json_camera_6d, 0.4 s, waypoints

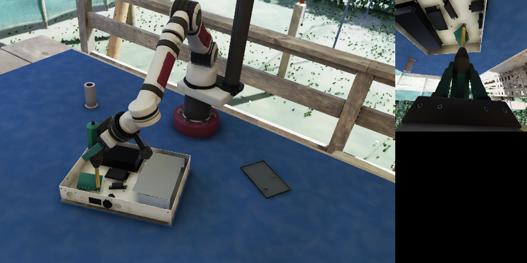R -275 52 932, -66 40 64, -44 49 -75, 34. Camera 768, 9 -81 -58
{"arm": {"position": [-0.275, 0.052, 0.932], "rotation": [0.614, 0.775, 0.151, -0.437, 0.493, -0.752], "gripper": 0.034}}

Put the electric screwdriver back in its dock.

{"arm": {"position": [-0.272, 0.040, 0.923], "rotation": [0.608, 0.778, 0.157, -0.440, 0.495, -0.749], "gripper": 0.000}}
